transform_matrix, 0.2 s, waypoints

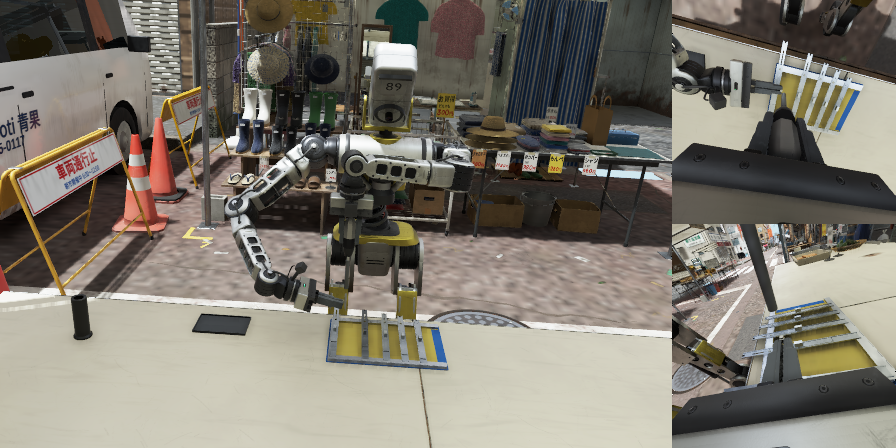R 410 -123 849, 0 97 -26, 100 0 0, 2. L 409 -104 1044, -1 0 -100, 3 100 0, 30. Base. Camera 1835 -142 1608, -94 0 -34, -2 100 5
right matrix: 0.001 1.000 -0.004 0.410 0.259 0.004 0.966 -0.123 0.966 -0.002 -0.259 0.849; gripper: 0.002
left matrix: -1.000 0.030 -0.011 0.409 0.030 1.000 -0.002 -0.104 0.011 -0.003 -1.000 1.044; gripper: 0.030
base: 0.000 0.000 0.000

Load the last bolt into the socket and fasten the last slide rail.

right matrix: 0.009 1.000 0.001 0.410 0.237 -0.004 0.971 -0.118 0.971 -0.008 -0.237 0.846; gripper: 0.000
left matrix: -1.000 0.029 -0.011 0.410 0.029 1.000 -0.002 -0.104 0.011 -0.002 -1.000 1.042; gripper: 0.000
